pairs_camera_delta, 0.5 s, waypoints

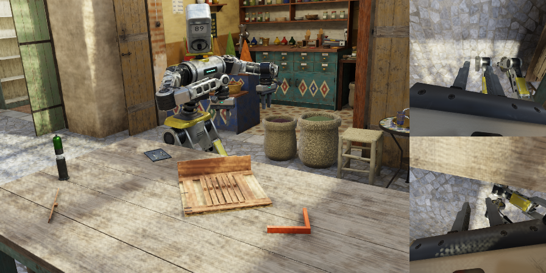R 89 -64 1894, 6 95 30, -97 -2 24, 32. L 339 -167 2183, 7 95 29, -76 24 -61, 32. Base. Camera 677, -6 -95 -30

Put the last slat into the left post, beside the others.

R: position x=-36 y=+6 z=-10 rotation rx=+0.7 ry=+5.5 rz=+1.7 | L: position x=-8 y=+11 z=-35 rotation rx=+0.9 ry=+5.4 rz=+1.9 | base forward=+0 left=+0 turn_left=-13.4
